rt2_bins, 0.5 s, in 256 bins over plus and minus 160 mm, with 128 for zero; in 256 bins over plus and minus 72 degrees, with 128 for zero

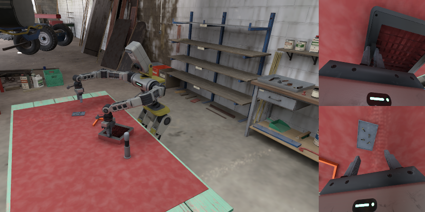R 518 -388 132, 0 0 -100, -1 -100 0, 70. L 506 206 55, 0 0 -100, -88 -48 0, 12. Base. Camera 1048 1488 894, -57 -72 -40, -79 61 3

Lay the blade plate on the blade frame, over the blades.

0 128 128 128 128 128 128 94 128 128 127 128 127 128 195 128 128 128
